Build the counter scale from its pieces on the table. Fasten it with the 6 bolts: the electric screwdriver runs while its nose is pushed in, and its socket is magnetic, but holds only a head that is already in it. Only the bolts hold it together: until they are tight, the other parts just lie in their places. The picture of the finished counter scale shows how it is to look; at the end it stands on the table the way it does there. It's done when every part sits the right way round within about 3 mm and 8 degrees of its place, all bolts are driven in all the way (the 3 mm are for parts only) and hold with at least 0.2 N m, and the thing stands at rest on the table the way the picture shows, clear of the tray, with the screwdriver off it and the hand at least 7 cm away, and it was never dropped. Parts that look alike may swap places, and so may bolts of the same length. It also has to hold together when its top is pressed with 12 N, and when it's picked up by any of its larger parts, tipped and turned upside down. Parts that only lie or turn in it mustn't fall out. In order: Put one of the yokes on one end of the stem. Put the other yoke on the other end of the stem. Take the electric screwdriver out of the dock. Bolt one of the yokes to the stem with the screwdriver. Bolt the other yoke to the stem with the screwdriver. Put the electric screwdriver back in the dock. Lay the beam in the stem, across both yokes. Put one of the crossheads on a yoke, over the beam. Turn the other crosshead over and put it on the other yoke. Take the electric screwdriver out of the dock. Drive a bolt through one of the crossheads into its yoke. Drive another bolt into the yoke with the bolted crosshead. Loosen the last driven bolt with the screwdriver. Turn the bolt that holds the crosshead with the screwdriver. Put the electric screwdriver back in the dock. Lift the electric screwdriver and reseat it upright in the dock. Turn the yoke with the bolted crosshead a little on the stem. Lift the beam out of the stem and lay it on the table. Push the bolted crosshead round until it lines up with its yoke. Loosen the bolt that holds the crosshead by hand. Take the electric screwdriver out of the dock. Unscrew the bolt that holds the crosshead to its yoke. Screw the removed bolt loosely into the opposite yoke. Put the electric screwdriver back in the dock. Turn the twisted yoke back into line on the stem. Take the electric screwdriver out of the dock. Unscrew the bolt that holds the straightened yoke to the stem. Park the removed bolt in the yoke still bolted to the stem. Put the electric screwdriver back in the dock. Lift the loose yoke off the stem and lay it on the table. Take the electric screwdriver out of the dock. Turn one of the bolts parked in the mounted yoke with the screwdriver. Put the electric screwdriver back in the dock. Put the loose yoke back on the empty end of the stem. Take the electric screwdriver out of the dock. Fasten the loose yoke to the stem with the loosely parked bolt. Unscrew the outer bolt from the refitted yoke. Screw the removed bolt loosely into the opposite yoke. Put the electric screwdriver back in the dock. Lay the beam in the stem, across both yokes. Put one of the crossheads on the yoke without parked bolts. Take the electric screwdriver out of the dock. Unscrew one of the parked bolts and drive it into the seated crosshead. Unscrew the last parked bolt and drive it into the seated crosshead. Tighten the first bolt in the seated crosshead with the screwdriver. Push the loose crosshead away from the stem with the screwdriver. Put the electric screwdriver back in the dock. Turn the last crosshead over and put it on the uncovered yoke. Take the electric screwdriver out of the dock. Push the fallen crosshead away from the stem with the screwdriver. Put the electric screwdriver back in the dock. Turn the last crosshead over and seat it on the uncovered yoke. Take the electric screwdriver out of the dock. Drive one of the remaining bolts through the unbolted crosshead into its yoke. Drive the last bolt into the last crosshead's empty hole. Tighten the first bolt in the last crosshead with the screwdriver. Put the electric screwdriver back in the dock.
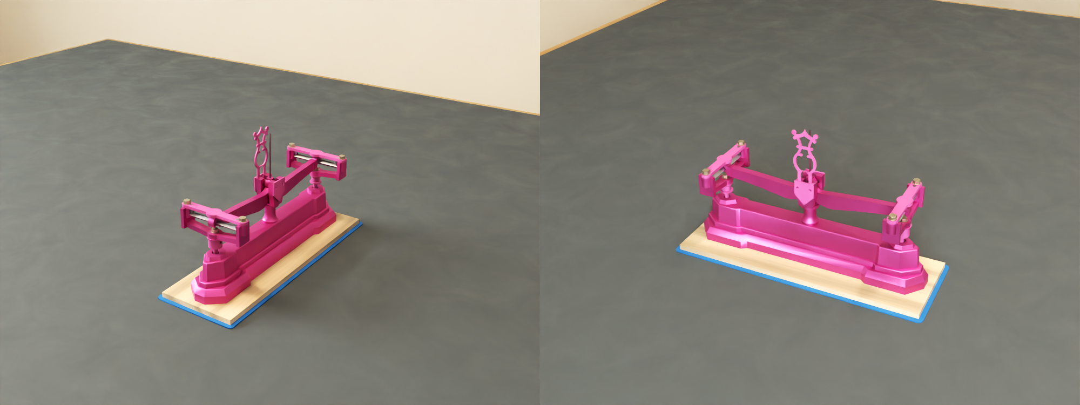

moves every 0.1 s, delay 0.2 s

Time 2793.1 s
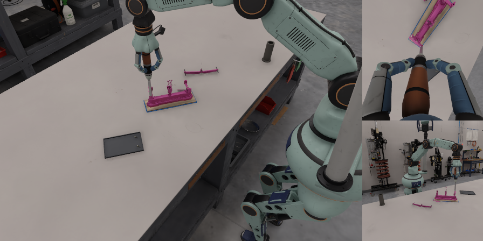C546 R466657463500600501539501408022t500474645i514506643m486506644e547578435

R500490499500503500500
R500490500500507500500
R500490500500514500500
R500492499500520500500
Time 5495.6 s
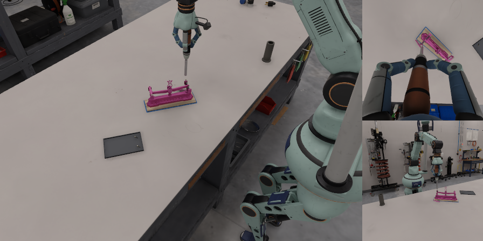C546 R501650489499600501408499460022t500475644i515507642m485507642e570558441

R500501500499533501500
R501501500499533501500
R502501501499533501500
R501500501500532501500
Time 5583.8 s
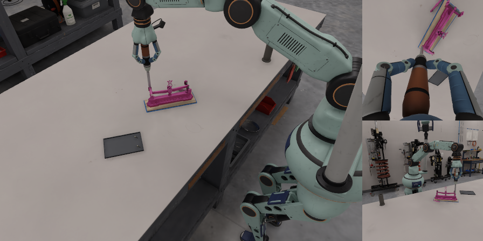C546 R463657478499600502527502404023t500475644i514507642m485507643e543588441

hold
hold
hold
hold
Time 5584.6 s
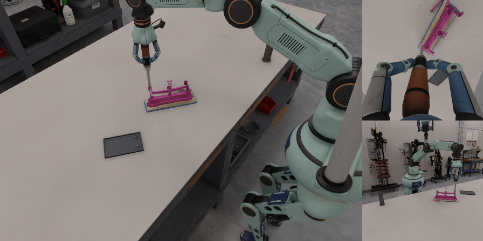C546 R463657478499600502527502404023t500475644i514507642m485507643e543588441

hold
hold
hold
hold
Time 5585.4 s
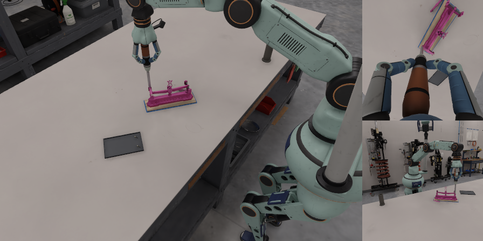C546 R463657478499600502527502404023t500475644i514507642m485507643e543588441

hold
hold
hold
hold
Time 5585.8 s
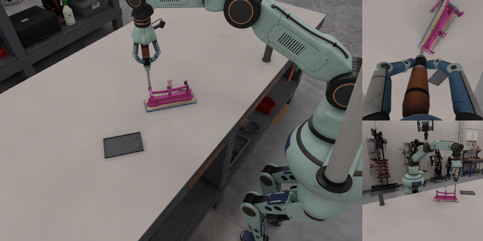C546 R463657478499600502527502404023t500475644i514507642m485507643e543588441

hold
hold
hold
hold
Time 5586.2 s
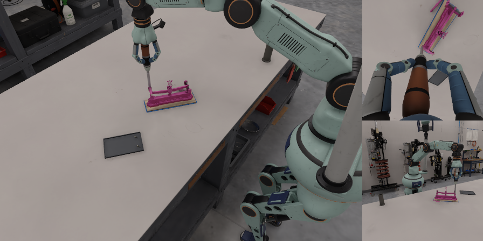C546 R463657478499600502527502404023t500475644i514507642m485507643e543588441

hold
Rm518482485
hold
hold
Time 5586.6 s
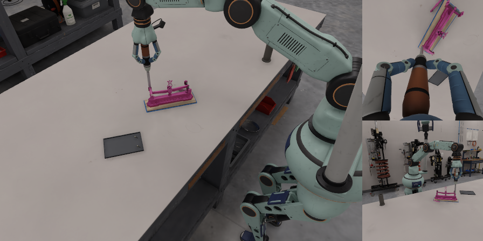C546 R463657478499600502527502404023t500475644i514507642m485507643e543588441

hold
hold
Ri482484485
hold
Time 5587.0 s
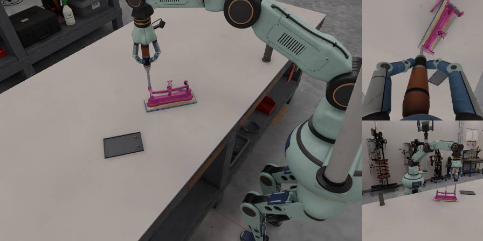C546 R463657478499600502527502404023t500475644i514507642m485507643e543588441

hold
hold
hold
hold
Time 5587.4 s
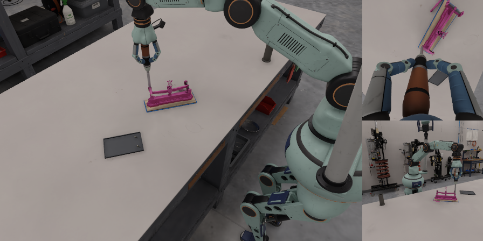C546 R463657478499600502527502404023t500475644i514507642m485507643e543588441

hold
hold
hold
hold
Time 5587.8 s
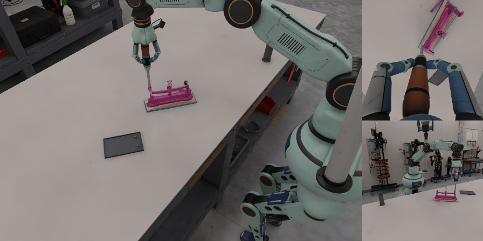C546 R463657478499600502527502404023t500475644i514507642m485507643e543588441

hold
hold
hold
hold
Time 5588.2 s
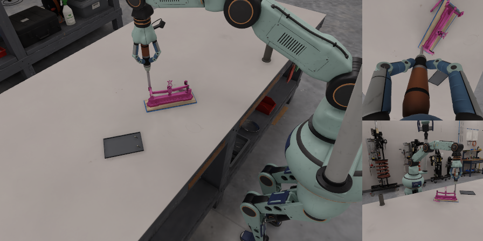C546 R463657478499600502527502404023t500475644i514507642m485507643e543588441

Ri482483485m519482484
hold
hold
hold
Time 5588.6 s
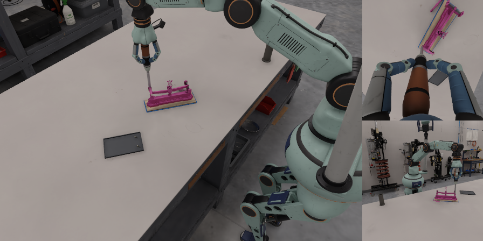C546 R463657478499600502527502404023t500475644i514507642m485507643e543588441

hold
hold
hold
hold
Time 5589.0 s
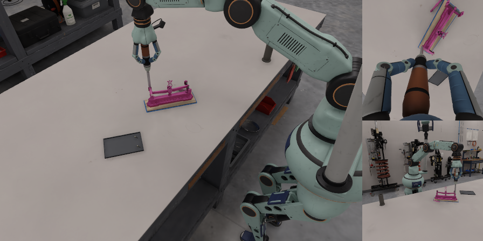C546 R463657478499600502527502404023t500475644i514507642m485507643e543588441

hold
hold
hold
hold
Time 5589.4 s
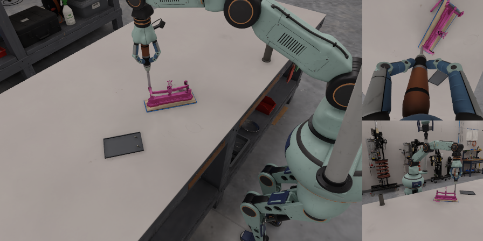C546 R463657478499600502527502404023t500475644i514507642m485507643e543588441

hold
hold
hold
hold
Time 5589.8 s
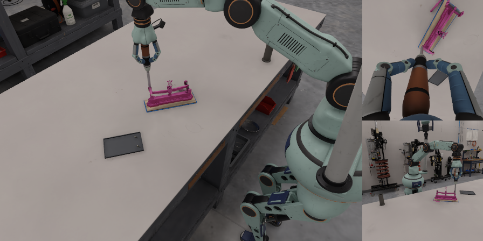C546 R463657478499600502527502404023t500475644i514507642m485507643e543588441

hold
hold
hold
hold
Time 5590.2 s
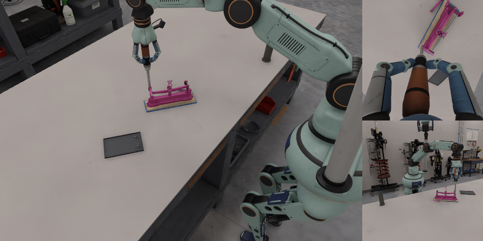C546 R463657478499600502527502404023t500475644i514507642m485507643e543588441

hold
hold
hold
hold
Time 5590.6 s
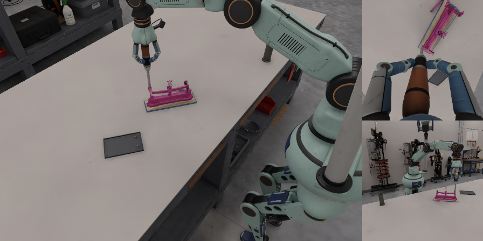C546 R463657478499600502527502404023t500475644i514507642m485507643e543588441

hold
hold
hold
hold
